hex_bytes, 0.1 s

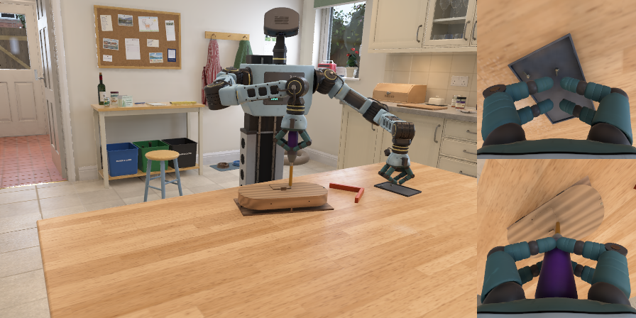R 188 287 1226, -2 100 -1, 96 2 -29, 0, tips 19 -8 105, 19 8 105, -19 13 108, -19 -13 108. L 635 452 1411, -1 100 2, 98 0 18, 7, tips 19 12 109, 19 -12 109, -19 -12 109, -19 12 109. Base. Camera 1228, 1 25 97, 100 -2 0

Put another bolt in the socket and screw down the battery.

80180180D800800800FFF800800800800800800800800800800800800800800800800800800EF3800800800800800800800800800800800800800800800
